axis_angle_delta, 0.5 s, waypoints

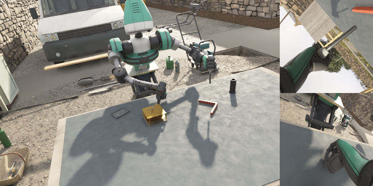R 457 -13 772, -9 -13 -99, -91 41 3, 0, tips 18 40 105, 19 53 107, 7 45 63, -10 43 56, -22 42 51. L 630 373 1034, 77 64 -1, -64 77 6, 0, tips 35 -65 102, 20 -38 68, 5 -37 68, -9 -32 64, -22 -31 61. Base. Camera 1678 -369 1563, -87 16 -47, 26 96 -14

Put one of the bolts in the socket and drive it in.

right position: 0.0 0.1 1.0; thumb: 0.0 0.4 -0.2; index: 0.1 -0.4 -0.2; middle: 0.0 0.0 0.1; ring: 0.0 0.0 -0.1; little: 0.1 -0.1 0.1
left position: 0.0 0.0 0.1; rotation: -0.66 0.75 0.00 0.3; thumb: -0.1 -0.7 -0.4; index: 0.2 -0.6 -1.2; middle: 0.0 -0.6 -1.2; ring: -0.1 -1.0 -1.0; little: -0.1 -1.0 -1.3
